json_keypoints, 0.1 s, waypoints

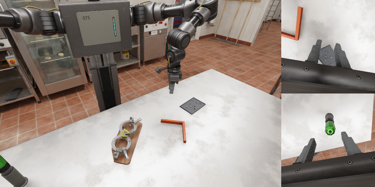R 584 -471 262, 0 0 -100, 12 -99 0, 62. L 430 300 152, 0 0 -100, -90 43 0, 32. Base. Camera 1018 -119 642, -75 29 -59, 38 93 -2
{"right": {"points": [584.4, -471.7, 381.8, 579.2, -430.5, 262.0, 589.3, -511.9, 261.7]}, "left": {"points": [429.4, 300.2, 272.3, 406.0, 311.6, 152.3, 453.1, 289.1, 152.3]}, "base": [0.0, 0.0, 0.000]}

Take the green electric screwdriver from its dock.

{"right": {"points": [583.4, -475.7, 360.9, 587.8, -434.4, 241.1, 578.8, -515.9, 240.8]}, "left": {"points": [429.4, 300.2, 272.0, 406.0, 311.5, 152.0, 453.2, 289.3, 152.1]}, "base": [-0.1, 0.0, 0.000]}
